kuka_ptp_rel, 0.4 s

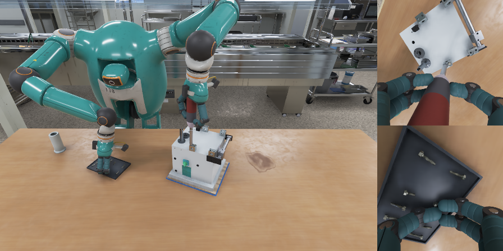R joints 92 24 -93 88 -108 78 -102, 450 -13 4, 14 -18 -97, 98 19 11, 0, tips 0 -7 130, 12 6 130, -12 5 130. L joints 128 75 -120 86 -54 80 56, 494 332 266, -12 -8 -99, 83 54 -14, 21, tips 0 19 128, 12 -17 130, -12 -21 129. Torso joints 460. Base. Camera 1057 323 607, -84 0 -54, 0 100 0

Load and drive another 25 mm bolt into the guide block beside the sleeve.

R: PTP_REL {A1 0.06, A2 -0.01, A3 0.04, A4 0.07, A5 0.04, A6 0.07, A7 0.06}
R: SET_thumb({thumb_x 0.0, thumb_y 4.8, thumb_z -1.1})
R: SET_index({index_x 0.0, index_y -3.2, index_z -1.1})
R: SET_middle({middle_x 0.0, middle_y -2.7, middle_z -0.9})
L: GRIP(6.1)
